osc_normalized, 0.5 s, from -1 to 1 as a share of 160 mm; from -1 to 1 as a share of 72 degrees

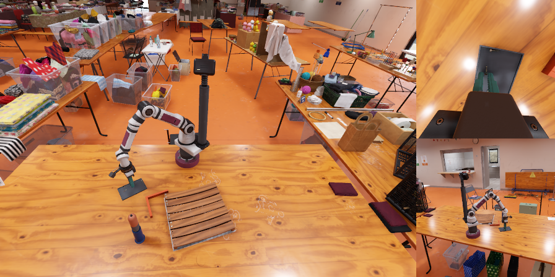R 391 -75 15, -1 0 -100, 13 99 0, 10. Camera 667 728 979, -61 -50 -62, -66 75 5

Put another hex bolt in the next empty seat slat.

[0.001, 0.000, 0.002, 0.000, 0.000, -0.004, 1.00]
